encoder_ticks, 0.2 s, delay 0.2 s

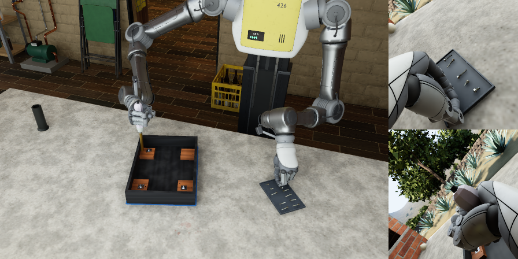R joints 7 66 -41 102 33 29 110, 574 -309 204, 17 99 2, 98 -17 4, 0, tips 23 65 114, 22 44 70, 6 43 69, -11 39 65. L joints 11 12 -36 105 -17 -89 66, 559 151 10, 2 -5 -100, -89 -45 0, 0, tips 19 -44 122, 20 -56 122, 7 -49 67, -11 -47 61. Torso joints 753. Base. Camera 1455 127 863, -77 -25 -59, -32 95 0
2129,2797,1577,3207,2420,2380,3305,0,23,65,114,22,44,70,6,43,69,-11,39,65,2178,2180,1640,3243,1859,1035,2797,0,19,-44,122,20,-56,122,7,-49,67,-11,-47,61,753,0,0,2048

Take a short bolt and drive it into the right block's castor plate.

2128,2791,1573,3199,2422,2391,3307,0,24,69,112,22,50,62,6,50,64,-11,47,57,2194,2185,1637,3271,1871,996,2794,0,19,-46,121,20,-54,121,7,-48,69,-11,-46,62,753,0,0,2048
